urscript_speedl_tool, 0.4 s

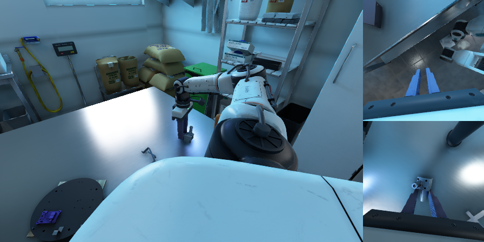R 6 536 656, 0 100 0, -42 0 -91, 35. L -321 443 -268, 0 100 0, 96 0 28, 18. Base. Head -77 35. Camera 1320, 0 57 82, 100 0 0

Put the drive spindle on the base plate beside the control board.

speedl(in_tool([0.000, 0.000, 0.000, 0.00, 0.00, 0.00]), a=5) # right
rq_move(254) # right
speedl(in_tool([0.000, 0.000, 0.000, 0.00, 0.00, 0.00]), a=5) # left
rq_move(219) # left
set_base([0.000, 0.000, 0.000])
set_head([0.00, 0.00])
